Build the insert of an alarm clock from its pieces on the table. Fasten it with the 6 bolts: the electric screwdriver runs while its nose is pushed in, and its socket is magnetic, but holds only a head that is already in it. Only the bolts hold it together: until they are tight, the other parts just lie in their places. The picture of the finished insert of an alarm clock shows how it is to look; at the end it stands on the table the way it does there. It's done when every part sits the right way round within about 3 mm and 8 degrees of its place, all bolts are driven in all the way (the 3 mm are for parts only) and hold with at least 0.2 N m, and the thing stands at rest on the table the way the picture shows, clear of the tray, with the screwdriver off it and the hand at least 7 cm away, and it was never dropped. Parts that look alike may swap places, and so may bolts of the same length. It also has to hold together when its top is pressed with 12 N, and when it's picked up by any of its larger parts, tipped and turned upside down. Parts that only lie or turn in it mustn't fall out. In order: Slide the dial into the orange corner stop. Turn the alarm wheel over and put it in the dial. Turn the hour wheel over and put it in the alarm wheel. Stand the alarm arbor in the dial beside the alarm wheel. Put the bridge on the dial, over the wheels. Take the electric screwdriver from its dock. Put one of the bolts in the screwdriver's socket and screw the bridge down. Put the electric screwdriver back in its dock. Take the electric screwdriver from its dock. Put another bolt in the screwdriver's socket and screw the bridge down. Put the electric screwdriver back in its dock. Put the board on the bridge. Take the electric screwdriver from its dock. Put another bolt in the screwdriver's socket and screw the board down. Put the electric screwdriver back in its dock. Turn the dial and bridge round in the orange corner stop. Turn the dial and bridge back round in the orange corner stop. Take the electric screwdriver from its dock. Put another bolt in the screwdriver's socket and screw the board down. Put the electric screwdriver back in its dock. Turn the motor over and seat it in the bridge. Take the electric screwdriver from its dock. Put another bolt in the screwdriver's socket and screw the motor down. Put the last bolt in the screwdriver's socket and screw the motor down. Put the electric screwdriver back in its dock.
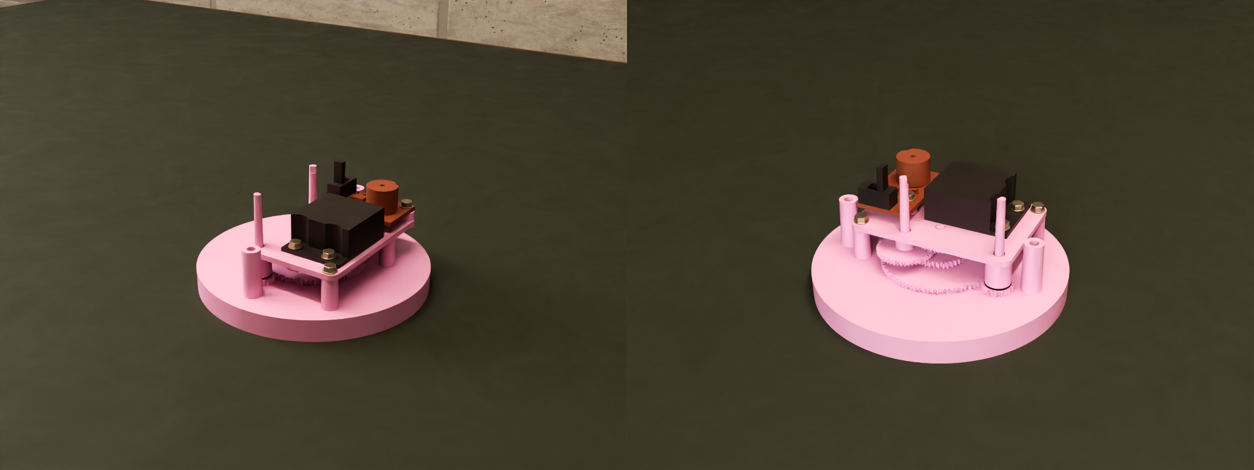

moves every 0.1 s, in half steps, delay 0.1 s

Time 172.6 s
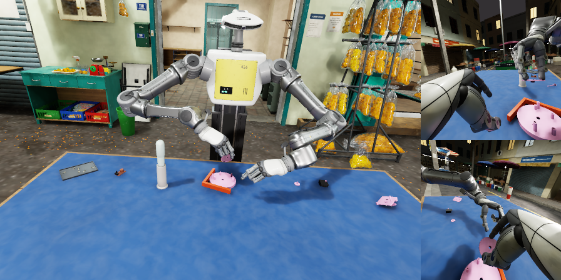C526 R521619468542589518562486423021t515526634i516579635m507548569r489545562e406582521 L543630443440577521572541556032t513482634i516416635m507453580r489457571e649593514

R500572517497484529500t500504499 L497516508466512489500
R502566514497488525500t500504499 L498516506465514490500
R503558510497490518500t500504499 L498516506465514490500
R503540507499494509500t500504499 L495516507469510493500
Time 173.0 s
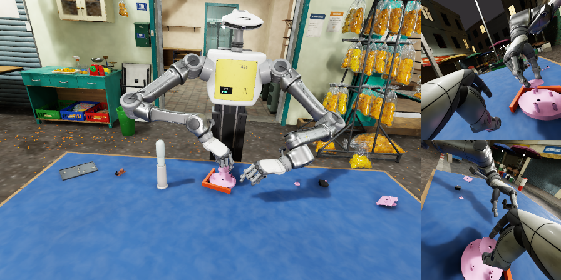C526 R520635471520596519572499431021t515527633i516579635m507548569r489545562e412583516 L543634444447585505580547537032t513482634i516416635m507453580r489457571e649595515

R500526503499498504500t500504499 L495514507473508493500
R499512502t500504499 L498508506480508493500
Rt500504499 L498504506488504496500
R499498502t500504499 L499502504494502498500
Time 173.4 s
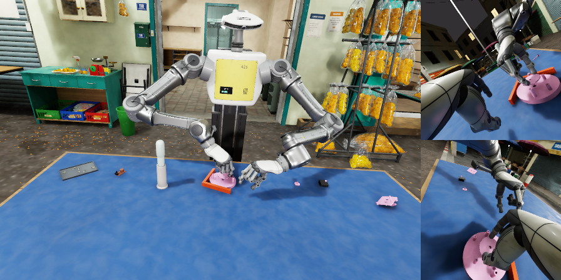C526 R520642471514597519574502433021t515526633i516579635m507548569r489545562e414586515 L543638444452587491585548521032t513482634i516416635m507453580r489457571e649597517

Rt500504499
Rt500504500
Rt500504500
hold
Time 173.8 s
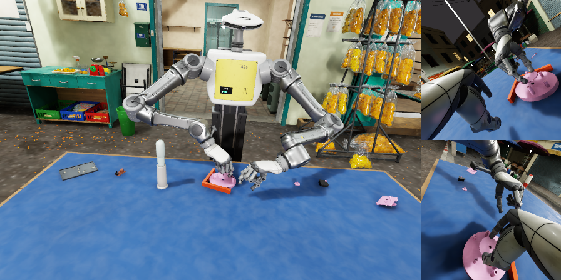C526 R520642471515597519574502433021t515526633i516579635m507548569r489545562e414586515 L543638445453588490585548519032t513482634i516416635m507453580r489457571e649598517

Rt500504499
Rt500504499
Rt500504499
Rt500504499
Rt500504499
Rt500504499
Rt500504499
Rt500504499
Rt500504499
Rt500504499
Rt500504499
Rt500504499
Rt500504499
Rt500504499
